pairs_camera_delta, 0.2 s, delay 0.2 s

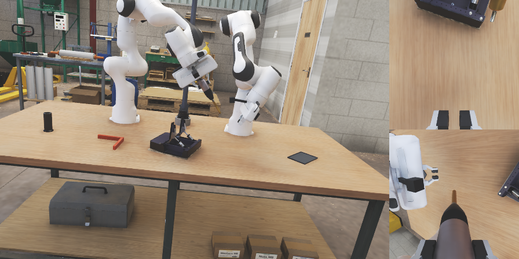R 41 -212 1343, 51 83 23, -86 48 18, 37. L 217 -37 1360, -53 81 27, 3 -30 95, 11. Camera 527, 10 -95 -30

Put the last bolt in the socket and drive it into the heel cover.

R: position x=-56 y=+9 z=+50 rotation rx=+0.5 ry=-5.0 rz=+15.6 grip=-10 | L: position x=+48 y=+6 z=-27 rotation rx=-0.8 ry=+6.5 rz=-21.5
